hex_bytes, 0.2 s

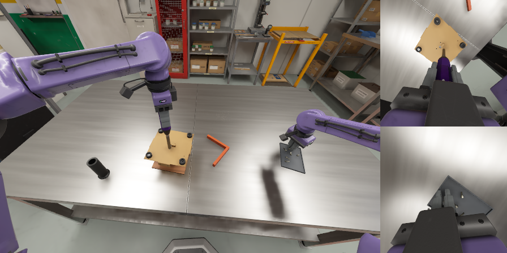R 514 566 419, 21 97 9, 40 0 -92, 9. L -87 320 352, 0 100 -1, 30 -1 -95, 34. Base. Head -3 45. Camera 583, 0 71 71, 100 0 0

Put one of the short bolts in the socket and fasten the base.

800800800800800800E5D80080081F800800800BFA800800800800800
